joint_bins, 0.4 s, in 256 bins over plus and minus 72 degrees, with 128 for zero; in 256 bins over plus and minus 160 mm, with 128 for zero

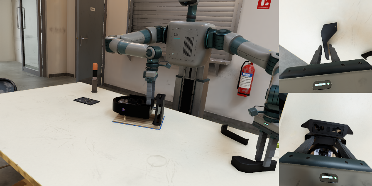R joints 79 12 -91 99 -100 87 -27, 536 46 123, -2 3 -100, 91 41 -1, 98. L joints 67 59 -79 58 -96 76 -41, 630 640 43, 0 0 -100, -63 -78 0, 31. Torso joints 724. Base. Camera 1547 690 475, -79 -56 -26, -60 80 8

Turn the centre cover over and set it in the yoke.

128 128 128 128 128 128 128 195 128 128 128 128 128 127 128 62 128 128 128 128
